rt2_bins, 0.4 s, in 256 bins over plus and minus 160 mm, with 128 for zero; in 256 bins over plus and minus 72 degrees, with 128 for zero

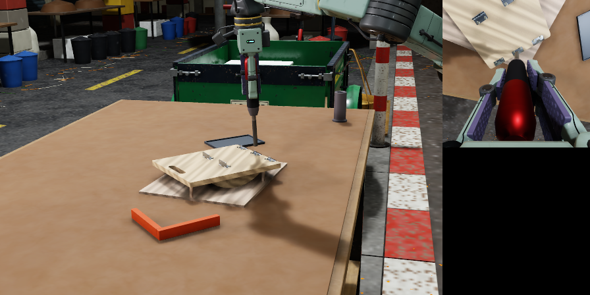R 713 109 209, -4 -7 -100, 31 -95 6, 29. Base. Camera 386 1511 483, 27 -92 -28, -96 -27 -2

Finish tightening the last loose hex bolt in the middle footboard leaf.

0 112 123 126 135 124 128 223 128 128 128
